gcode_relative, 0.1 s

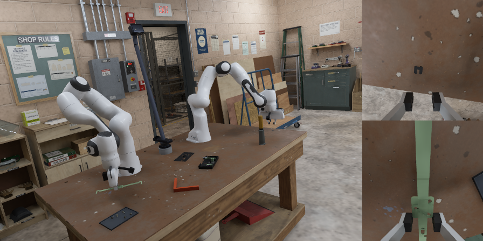R 320 -601 75, 1 0 -100, 84 -54 1, 30. L 450 799 65, -1 0 -100, -98 -22 1, 29. Camera 1510 -1163 643, -73 66 -21, 69 72 -13

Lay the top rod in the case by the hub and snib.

T1 G91 G1 X14.6 Y18.0 Z4.3 A0.2 B-0.3 C2.1 S22.4
